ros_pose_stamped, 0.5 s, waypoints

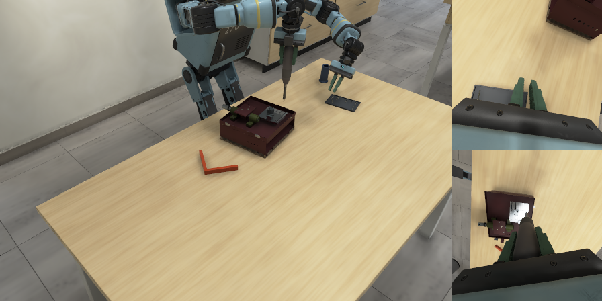R 522 -176 1107, 1 0 -100, 87 49 1, 36. L 548 169 856, -1 -57 -82, -98 -17 13, 13. Base. Camera 1332 -1324 1768, -55 55 -62, 71 70 0
right_pose: {position: {x: 0.5218, y: -0.1756, z: 1.1074}, orientation: {x: 0.507, y: 0.862, z: 0.002, w: 0.002}}
right_gripper: {position: 0.0360}
left_pose: {position: {x: 0.5480, y: 0.1686, z: 0.8565}, orientation: {x: 0.742, y: -0.601, z: 0.184, w: 0.234}}
left_gripper: {position: 0.0128}
base: {forward: 0.0000, left: 0.0000, turn_left: 0.000}

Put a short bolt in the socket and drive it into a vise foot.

right_pose: {position: {x: 0.5252, y: -0.1888, z: 1.0941}, orientation: {x: 0.507, y: 0.862, z: 0.001, w: 0.002}}
right_gripper: {position: 0.0000}
left_pose: {position: {x: 0.5987, y: 0.2640, z: 0.8215}, orientation: {x: 0.816, y: -0.578, z: 0.018, w: 0.026}}
base: {forward: -0.0001, left: 0.0001, turn_left: 0.000}
